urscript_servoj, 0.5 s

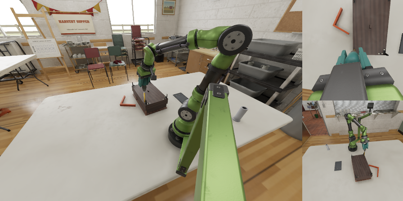R joints 11 -17 -3 124 -25 60 5, 305 -99 251, 33 -18 -93, -50 -87 0, 39. Camera 16 421 561, 33 -73 -60, -91 -41 0
servoj([0.1844, -0.2937, -0.0489, 2.1724, -0.4307, 1.0456, 0.0805])
rq_move(150)

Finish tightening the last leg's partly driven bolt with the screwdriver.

servoj([0.1847, -0.2933, -0.0483, 2.1843, -0.4283, 1.0346, 0.0863])
rq_move(178)
